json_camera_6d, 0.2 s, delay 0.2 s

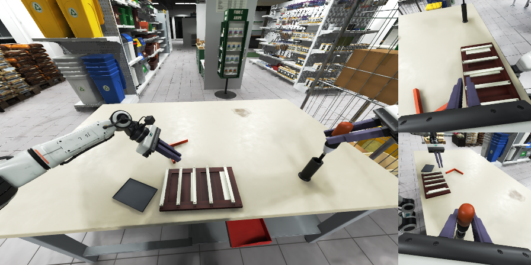R 467 15 475, -66 29 69, 48 -54 69, 35. L -93 106 576, 68 56 48, 5 61 -79, 11. Base. Head -4 38. Camera 537, 0 -79 -62
{"right": {"position": [0.467, 0.015, 0.475], "rotation": [-0.577, -0.786, -0.220, 0.478, -0.544, 0.690], "gripper": 0.035}, "left": {"position": [-0.093, 0.106, 0.576], "rotation": [0.734, -0.555, -0.391, 0.045, 0.614, -0.788], "gripper": 0.011}, "base": [0.000, 0.000, 0.000], "head": [-0.069, 0.662]}

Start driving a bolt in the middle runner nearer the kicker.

{"right": {"position": [0.465, -0.032, 0.439], "rotation": [-0.575, -0.786, -0.225, 0.477, -0.546, 0.688], "gripper": 0.000}, "left": {"position": [-0.090, 0.109, 0.574], "rotation": [0.731, -0.558, -0.393, 0.045, 0.614, -0.788], "gripper": 0.014}, "base": [0.000, 0.000, 0.000], "head": [-0.069, 0.662]}
